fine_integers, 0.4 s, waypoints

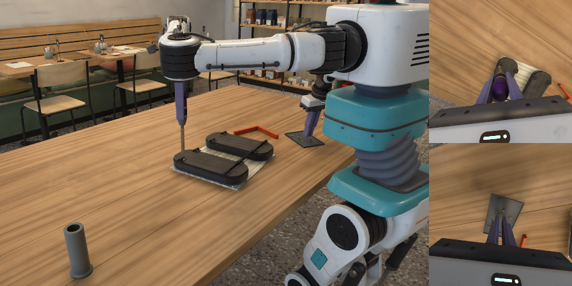R 406 -158 35, 22 -2 -97, 11 99 0, 8. L 452 383 205, 1 0 -100, 80 -60 0, 32. Base. Camera -483 880 565, 76 -51 -40, -55 -83 0
40583,-15837,3486,1637,29111,-138,800,45247,38319,20483,28104,14020,108,3213,0,0,0

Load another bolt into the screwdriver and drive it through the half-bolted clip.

40593,-15856,3281,1786,29099,-161,900,45215,38292,20598,28107,14024,110,0,-3,1,3
